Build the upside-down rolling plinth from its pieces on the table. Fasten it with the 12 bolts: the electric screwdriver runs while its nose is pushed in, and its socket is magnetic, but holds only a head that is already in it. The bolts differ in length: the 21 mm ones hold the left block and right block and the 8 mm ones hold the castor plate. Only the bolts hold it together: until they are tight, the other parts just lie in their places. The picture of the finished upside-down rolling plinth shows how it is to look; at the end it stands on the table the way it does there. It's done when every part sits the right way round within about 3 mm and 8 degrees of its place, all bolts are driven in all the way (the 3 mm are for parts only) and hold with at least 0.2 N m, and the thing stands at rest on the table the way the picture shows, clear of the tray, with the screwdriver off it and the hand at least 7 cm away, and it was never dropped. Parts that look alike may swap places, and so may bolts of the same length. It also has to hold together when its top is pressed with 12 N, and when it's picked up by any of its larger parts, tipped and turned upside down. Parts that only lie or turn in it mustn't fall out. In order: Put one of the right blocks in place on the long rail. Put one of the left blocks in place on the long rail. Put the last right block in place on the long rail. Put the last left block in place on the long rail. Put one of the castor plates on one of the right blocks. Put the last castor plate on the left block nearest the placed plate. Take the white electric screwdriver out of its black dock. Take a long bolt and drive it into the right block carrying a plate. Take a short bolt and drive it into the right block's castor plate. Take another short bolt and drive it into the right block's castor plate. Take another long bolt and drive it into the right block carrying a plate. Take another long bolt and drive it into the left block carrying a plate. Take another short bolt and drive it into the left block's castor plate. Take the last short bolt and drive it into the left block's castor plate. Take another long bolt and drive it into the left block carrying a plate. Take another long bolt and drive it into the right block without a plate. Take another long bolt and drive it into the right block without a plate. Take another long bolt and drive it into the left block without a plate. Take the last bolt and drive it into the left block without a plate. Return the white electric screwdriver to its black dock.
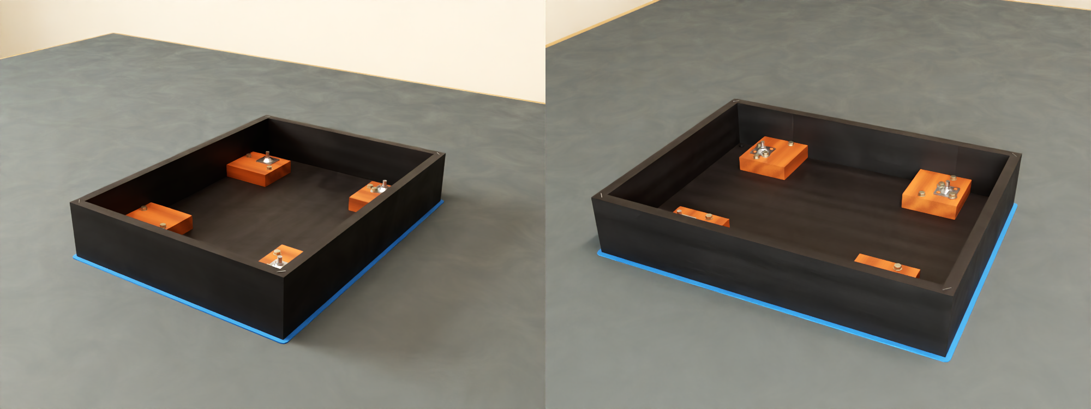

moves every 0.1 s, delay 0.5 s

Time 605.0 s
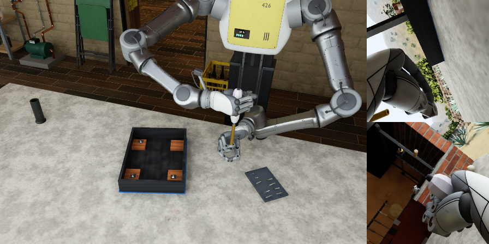C536 R559630467595496531530497405000t523565614i522544570m506543569r489539564e452619543 L544695459494526404600504495000t519455622i520444623m507452570r489455562e654658499

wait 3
Rm500507495
hold
hold
Lt500497499
Ri500507493r499508494 Lt500497499
Lt500497499
Lt500497499
Rr500507493 Lt500497499
Lt500497499
Ri501506493 Lt500497499
Lt500497499
Lt500497499
Lt500497499
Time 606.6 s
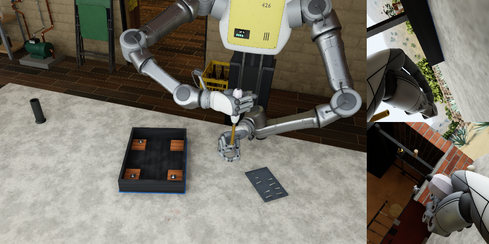C536 R559630467595496531530497405000t523565614i522544570m506544569r490540565e452619543 L544695459494526404600504495000t519455622i520444623m507452570r489455562e654658499

Lt500497499
Lt500497499
Lt500497499
Lt500497499
Ri501506493 Lt500497499
Rm500507494 Lt500497499
Lt500497499
Lt500497499
Lt500497499
Lt500497499
Lt500497499
Lt500497499
Rr499507492 Lt500497499
Lt500497499
Lt500497499
Lt500497499
Lt500497499
Rr499507493 Lt500497499
Lt500497499
Lt500497499
Lt500497499
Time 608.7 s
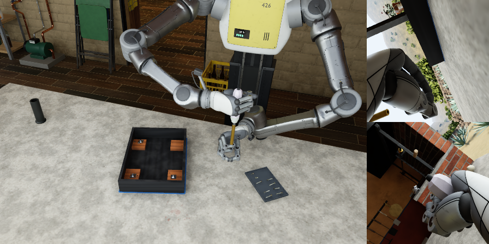C536 R559630467595496531530497405000t523565614i522544570m506543569r489540564e452619543 L544695459494526404600504495000t519455622i520444623m507452570r489455562e654658499

Lt500497499
Lt500497499
Lt500497499
Lt500497499
Lt500497499
Lt500497499
Lt500497499
Lt500497499
hold
hold
hold
hold
hold
Rr500508494
hold
hold
hold
hold
Rr499507493
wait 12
Rr499507492
L501497501500501500500
L501490502500504500500
L501482502500507500500
L502475501501510499500
L502471500502512499500e516470481
L501474500502511499500
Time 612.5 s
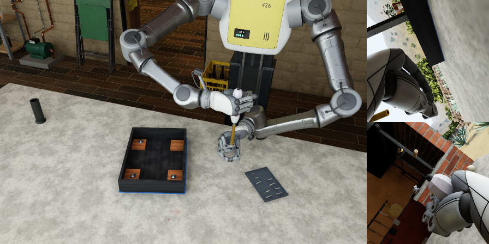C536 R559630467595496531530497405000t523565614i522544570m506543569r489540564e452619543 L544695459494526404600504495000t519455622i520444623m507452570r489455562e654657499

L500480500501508500500
L500489500500504500500
Rr500507493
hold
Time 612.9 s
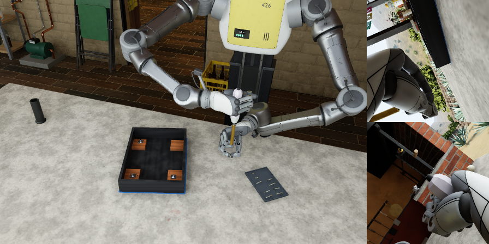C536 R559630467595496531530497405000t523565614i522544570m506543569r489540564e452619543 L544687459483527405599504483000t519455622i520444623m507452570r489455562e661649493

hold
Rm499507495
hold
hold
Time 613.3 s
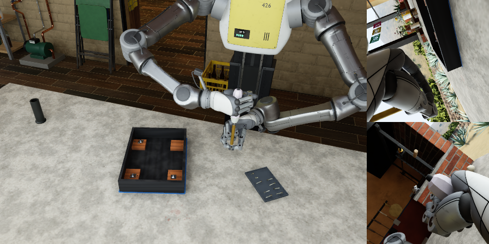C536 R559630467595496531530497405000t523565614i522544570m506543569r489540564e452619543 L544681459474528408597503474000t519455622i520444623m507452570r489455562e663644491

hold
hold
Ri500506493m500507494
hold
Rr499507493
hold
hold
Rm501507495
hold
hold
hold
Ri501506493r499508494
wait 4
Rm499507494
hold
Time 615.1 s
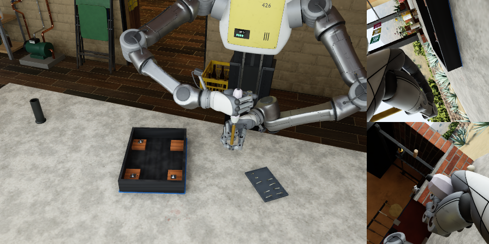C536 R559630467595496531530497405000t523565614i522544570m506544569r489540565e452619543 L544681459474528408597503474000t519455622i520444623m507452570r489455562e663644491

hold
Rr500507493
hold
hold
hold
hold
Rm501506494r499507492
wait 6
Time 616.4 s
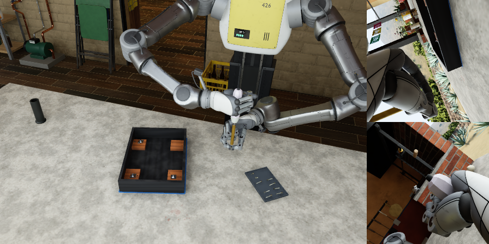C536 R559630467595496531530497405000t523565614i522544570m506543569r489540564e452619543 L544681459474528408597503474000t519455622i520444623m507452570r489455562e663644491

hold
Rm499507495r499507493
hold
hold
hold
Li500503498
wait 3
Rm501507494
hold
Ri501506493
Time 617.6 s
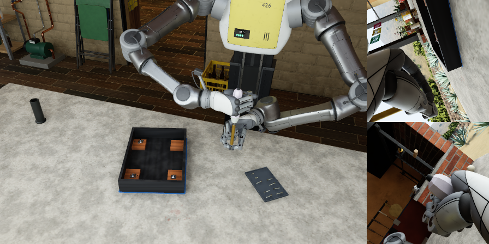C536 R559630467595496531530497405000t523565614i522544570m505543569r489540564e452619543 L544681459474528408597503474000t519455622i520444623m507452570r489455562e663644491

hold
Rr500508494
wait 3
Rm499507495
Rr499507493
hold
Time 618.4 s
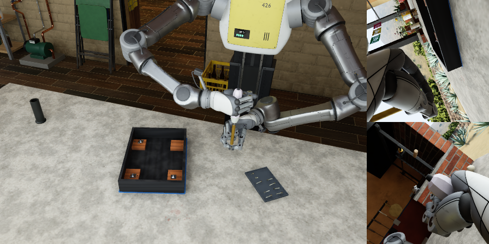C536 R559630467595496531530497405000t523565614i522544570m506543569r490540565e452619543 L544681459474528408597503474000t519455622i520444622m507452570r489455562e663644491

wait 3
L500498501499501501500
L500496502497502502500
L501495502497502502500
L501494501498501502500
Rr499507492 L500493501
Rm501507494 L500493501499500500500
L500494501
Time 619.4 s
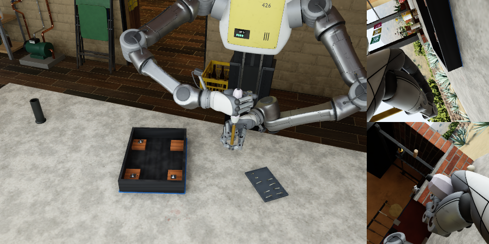C536 R559630467595496531530497405000t523565614i522544570m506544569r489540565e452619543 L543681459473527408596504473000t519455622i520444622m507452570r489455562e664644491

L500497501
hold
hold
L500501501
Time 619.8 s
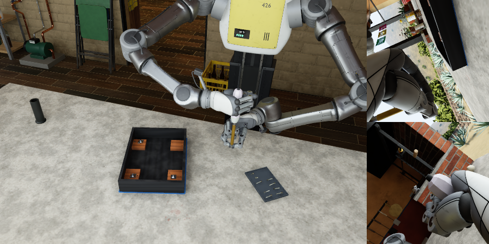C536 R559630467595496531530497405000t523565614i522544570m506544569r489540564e452619543 L544678459471524407596505472000t519455622i520444622m507452570r489455562e665644491

L500504501
Rm499507494 L500506501
Ri500506493 L500507501i500502499e498502501
L501507501
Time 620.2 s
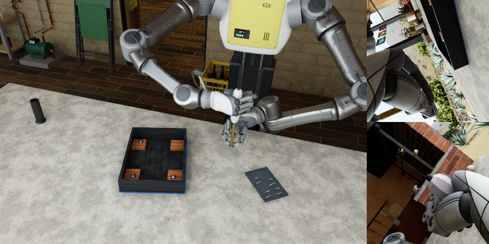C536 R559630467595496531531497405000t523565614i522544570m506543569r489540564e452619543 L544677459471524407596505472000t519455622i520444623m507452570r489455562e665643491

L500499501
Rr500507493 Li500502500
hold
Lt500497499
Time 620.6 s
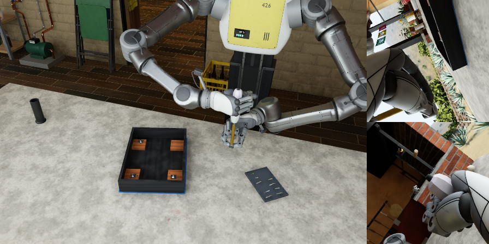C536 R559630467595496531530497405000t523565614i522544570m506543569r489540564e452619543 L543680459471524407596505472000t519454622i520444622m507452570r489455562e664645492

hold
Li500502499
hold
Ri501506493m501507495
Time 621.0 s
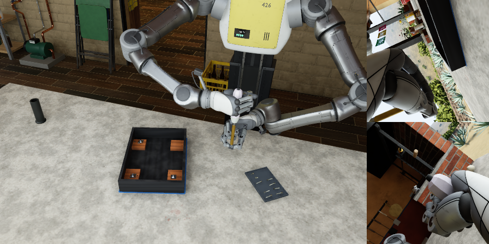C536 R559630467595496531530497405000t523565614i522544570m506543569r490540564e452619543 L543680459471524407596505472000t519455622i520445622m507452570r489455562e664645492

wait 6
Rm499507494
hold
Rr499508494
hold
hold
hold
